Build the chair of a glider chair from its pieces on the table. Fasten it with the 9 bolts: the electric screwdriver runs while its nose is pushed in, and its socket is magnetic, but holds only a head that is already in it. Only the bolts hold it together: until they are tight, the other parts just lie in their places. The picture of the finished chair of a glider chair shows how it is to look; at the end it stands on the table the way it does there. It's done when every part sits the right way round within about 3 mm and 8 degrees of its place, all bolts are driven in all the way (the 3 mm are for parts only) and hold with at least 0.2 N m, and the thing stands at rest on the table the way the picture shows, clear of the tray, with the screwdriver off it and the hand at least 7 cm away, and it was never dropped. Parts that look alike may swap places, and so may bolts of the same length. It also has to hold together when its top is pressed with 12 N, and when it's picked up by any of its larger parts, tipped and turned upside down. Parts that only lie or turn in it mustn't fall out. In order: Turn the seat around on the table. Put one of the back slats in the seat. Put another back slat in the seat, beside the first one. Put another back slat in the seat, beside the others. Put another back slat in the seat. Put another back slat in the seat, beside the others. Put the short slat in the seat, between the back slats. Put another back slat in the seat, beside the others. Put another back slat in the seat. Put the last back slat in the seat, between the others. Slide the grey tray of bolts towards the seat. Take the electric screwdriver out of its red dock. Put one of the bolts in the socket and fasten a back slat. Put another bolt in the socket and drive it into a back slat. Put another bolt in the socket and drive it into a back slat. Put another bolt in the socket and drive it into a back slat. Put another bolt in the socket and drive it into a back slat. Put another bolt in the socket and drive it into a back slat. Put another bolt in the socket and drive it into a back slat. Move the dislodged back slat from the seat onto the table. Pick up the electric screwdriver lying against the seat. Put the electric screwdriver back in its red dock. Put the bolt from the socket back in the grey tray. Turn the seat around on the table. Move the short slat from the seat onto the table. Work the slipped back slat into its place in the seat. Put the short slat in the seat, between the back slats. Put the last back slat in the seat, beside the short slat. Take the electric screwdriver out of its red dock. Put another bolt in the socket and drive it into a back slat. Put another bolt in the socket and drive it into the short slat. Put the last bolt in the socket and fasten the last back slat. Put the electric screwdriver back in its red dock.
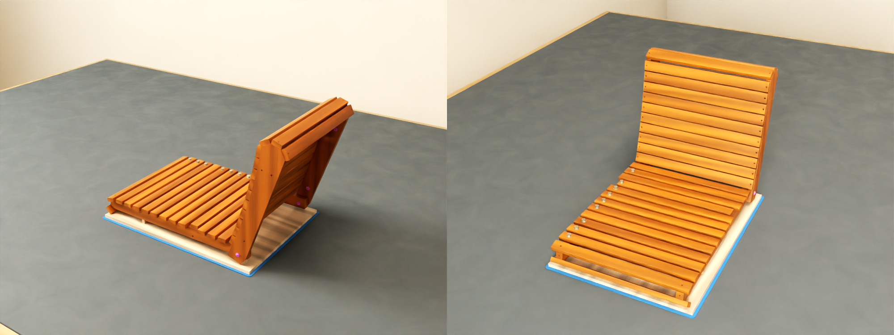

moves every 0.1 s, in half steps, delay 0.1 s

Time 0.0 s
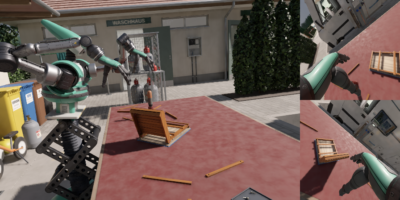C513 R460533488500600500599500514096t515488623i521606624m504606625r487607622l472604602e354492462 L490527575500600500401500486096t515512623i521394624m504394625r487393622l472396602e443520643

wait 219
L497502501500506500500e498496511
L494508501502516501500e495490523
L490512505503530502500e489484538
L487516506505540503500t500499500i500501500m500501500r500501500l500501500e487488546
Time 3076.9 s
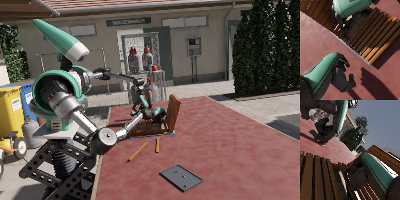C513 R511609567536582544541443572000t521544580i517547624m506543574r490540566l478538560e444589454 L471603593442581510421441518012t517472606i517434608m506457574r490460566l479461559e413532643

hold
Ri500502501
Ri500502501
hold
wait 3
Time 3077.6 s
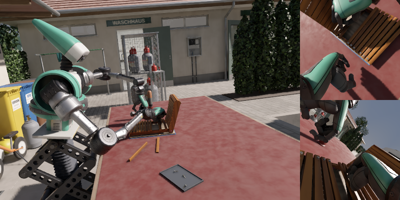C513 R510609567536582544540443572000t521544580i518548625m506543574r490540566l478538560e444589454 L471603593442581510421441518012t517472606i517434608m506457574r490460566l479461559e413532643

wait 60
R502500501501502498500
hold
R501504503
R500504500
hold
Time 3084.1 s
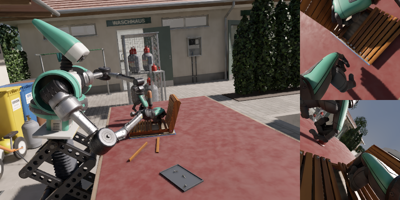C513 R511610568537582544541443571000t521544580i518548625m506543574r490540566l478538560e443590455 L471603593442581510421441518012t517472606i517434608m506457574r490460566l479461559e413532643

R499502497
R500502500
R500504500
R500504500i499500500
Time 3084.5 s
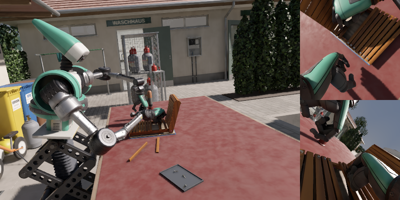C513 R511610567537582544541443571000t521544580i518548625m506543574r490540566l478538560e443590454 L471603593442581510421441518012t517472606i517434608m506457574r490460566l479461559e413532643

R500500500
hold
hold
hold
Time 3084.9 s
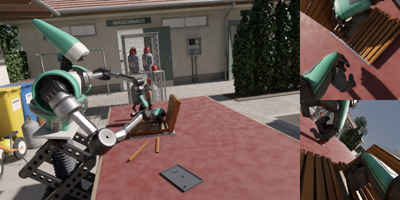C513 R511610567537582544541443571000t521544580i517548625m506543574r490540566l478538560e443590454 L471603593442581510421441518012t517472606i517434608m506457574r490460566l479461559e413532643

hold
hold
hold
hold
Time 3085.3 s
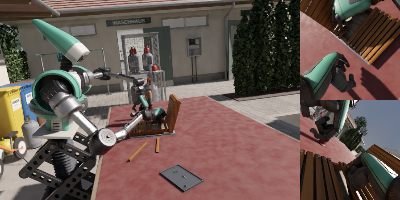C513 R511610567537582544541443571000t521544580i517548625m506543574r490540566l478538560e443590454 L471603593442581510421441518012t517472606i517434608m506457574r490460566l479461559e413532643

hold
R500502500
Ri500499500
hold
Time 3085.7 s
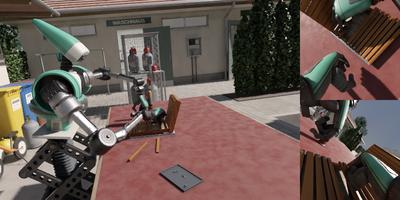C513 R511610567537582544541443571000t521544580i517548625m506543574r490540566l478538560e443590454 L471603593442581510421441518012t517472606i517434608m506457574r490460566l479461559e413532643

hold
R500504500
hold
hold
